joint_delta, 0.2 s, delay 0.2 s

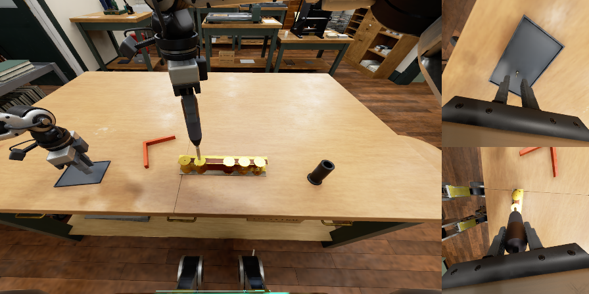R joints 118 -1 -102 76 -60 85 -32, 418 72 259, 0 0 -100, 97 26 0, 37. L joints 102 74 -125 89 -86 66 128, 413 464 34, 0 1 -100, 91 42 0, 23. Torso joints 354. Base. Head 0 48. Camera 119 0 466, 67 0 -74, 0 -100 0

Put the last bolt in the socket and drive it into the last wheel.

R497500499498498498498490 L500500500501500500500500 B500500500 E501500
